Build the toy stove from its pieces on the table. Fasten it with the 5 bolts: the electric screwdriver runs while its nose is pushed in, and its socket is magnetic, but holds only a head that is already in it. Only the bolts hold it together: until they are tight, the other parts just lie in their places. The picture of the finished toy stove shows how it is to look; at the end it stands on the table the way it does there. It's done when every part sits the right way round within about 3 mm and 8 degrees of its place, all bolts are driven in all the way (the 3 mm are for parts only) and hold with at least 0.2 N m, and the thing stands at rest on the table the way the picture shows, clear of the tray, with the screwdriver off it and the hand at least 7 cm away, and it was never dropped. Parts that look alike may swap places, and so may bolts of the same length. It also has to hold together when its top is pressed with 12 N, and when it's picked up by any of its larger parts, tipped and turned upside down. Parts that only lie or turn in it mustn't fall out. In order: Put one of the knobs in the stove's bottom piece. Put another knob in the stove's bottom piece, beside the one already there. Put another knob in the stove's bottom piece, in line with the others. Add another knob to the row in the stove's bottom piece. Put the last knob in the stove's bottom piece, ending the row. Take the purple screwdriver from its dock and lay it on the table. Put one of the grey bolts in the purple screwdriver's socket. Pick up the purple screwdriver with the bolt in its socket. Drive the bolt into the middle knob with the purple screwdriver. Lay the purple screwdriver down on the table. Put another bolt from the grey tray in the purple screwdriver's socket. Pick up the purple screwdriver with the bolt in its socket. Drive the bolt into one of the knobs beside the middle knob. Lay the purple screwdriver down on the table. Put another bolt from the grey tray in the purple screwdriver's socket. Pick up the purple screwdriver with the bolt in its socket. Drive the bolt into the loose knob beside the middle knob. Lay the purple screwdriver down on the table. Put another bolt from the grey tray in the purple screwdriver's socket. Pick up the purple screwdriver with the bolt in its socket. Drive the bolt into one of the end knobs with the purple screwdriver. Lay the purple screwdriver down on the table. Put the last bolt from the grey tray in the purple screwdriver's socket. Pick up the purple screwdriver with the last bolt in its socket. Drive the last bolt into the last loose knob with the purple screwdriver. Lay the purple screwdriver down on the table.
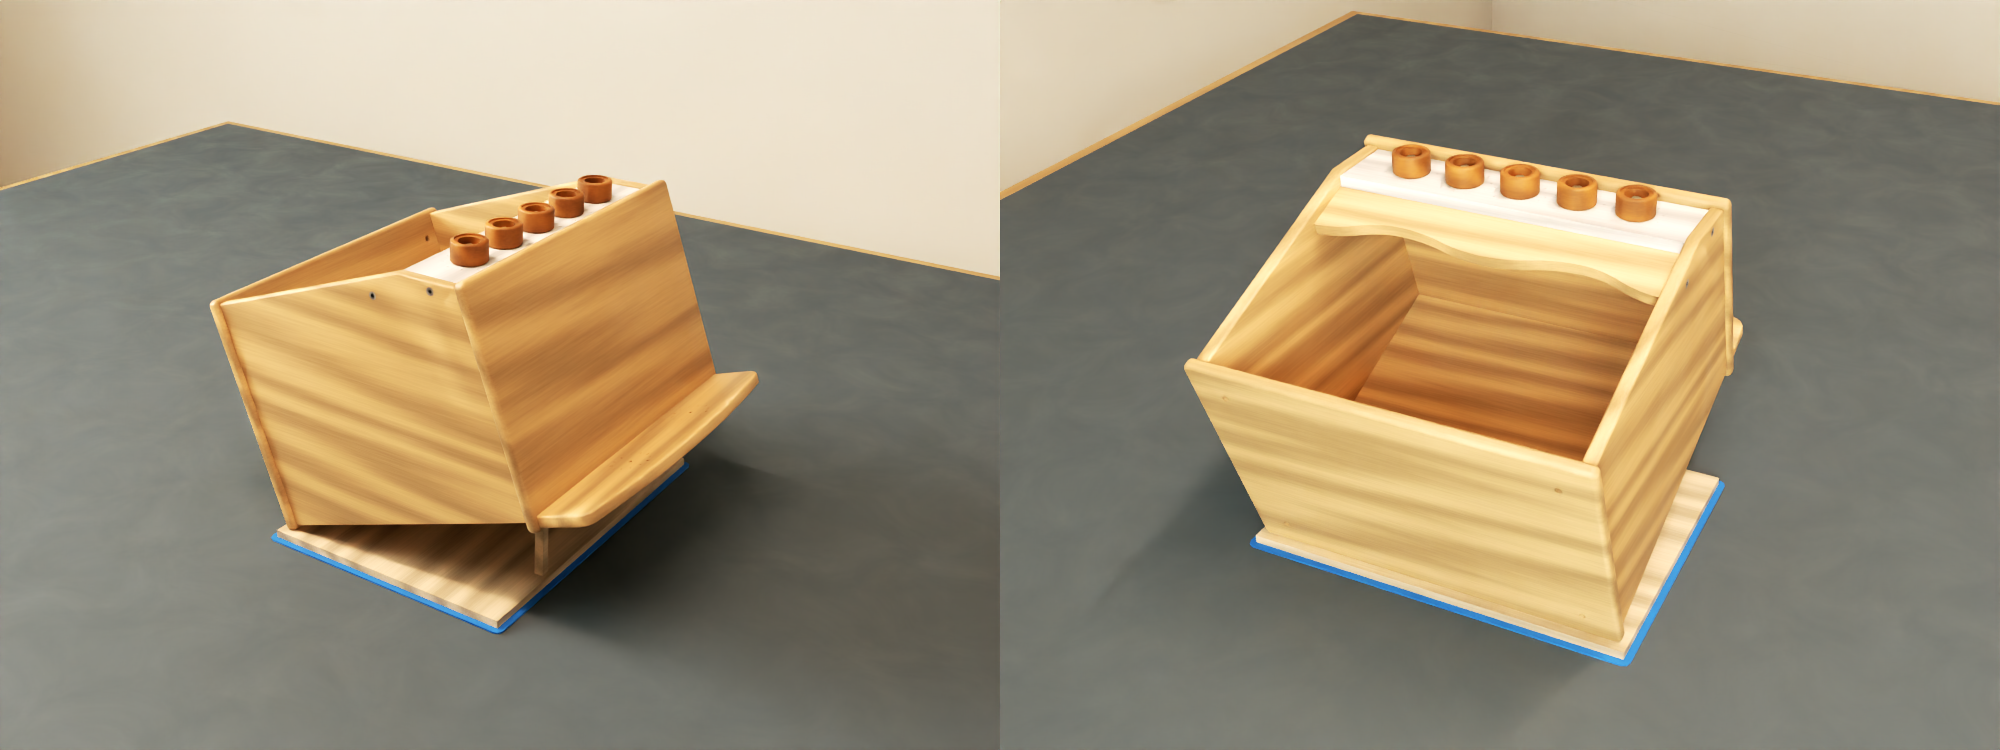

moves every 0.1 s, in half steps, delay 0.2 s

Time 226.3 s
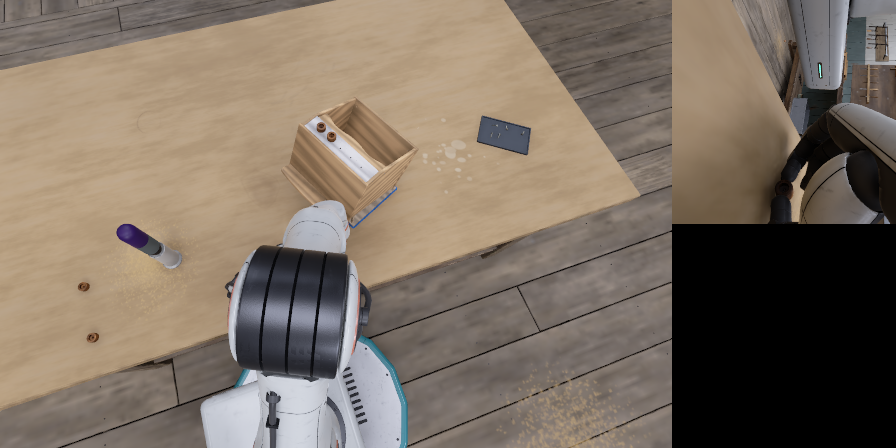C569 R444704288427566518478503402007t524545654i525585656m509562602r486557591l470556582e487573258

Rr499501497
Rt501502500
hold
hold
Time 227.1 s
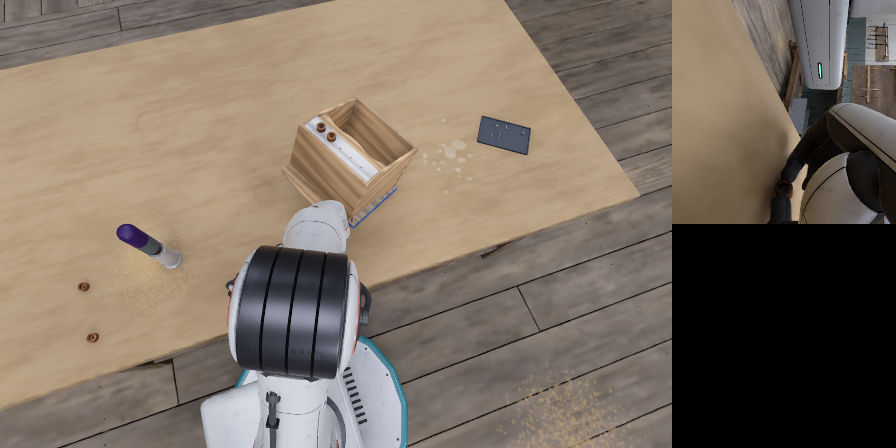C569 R444704288427566518478503402006t524546654i525585657m509562597r486558587l470557578e487573258

R497488501493498462500t500502499
R496488500490498456500
R496490500488500452500
R496492500489500450500
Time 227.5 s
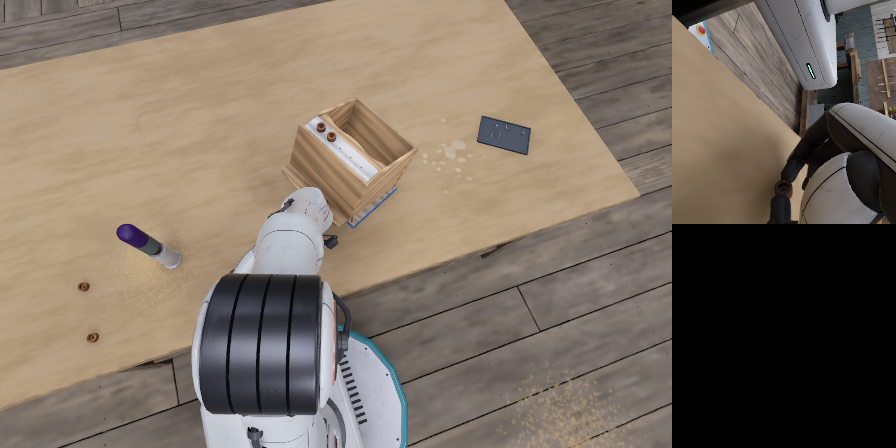C569 R444702288445582514479503402006t525546654i525585657m509562597r486558587l470557578e482569252

R494496501485500448500
R496498500484500447500
R497502501483500444500
R497504501486500447500
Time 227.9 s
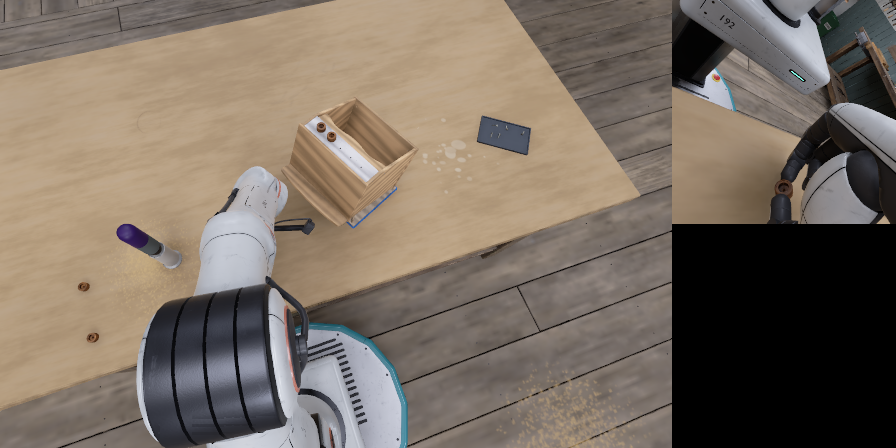C569 R443701288480598505480501402006t525546654i525585657m509562597r486558587l470557578e474568248

R496506500491500447500
R496508500493500451500
R498508499494500454500
R498510499493500458500
